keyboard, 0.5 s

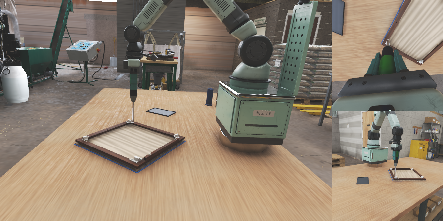R -135 202 1011, 0 100 0, 11 0 -99, 35. Camera 396, 2 29 96, 100 -5 0

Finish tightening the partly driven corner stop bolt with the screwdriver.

> a29 f1 s7 x10
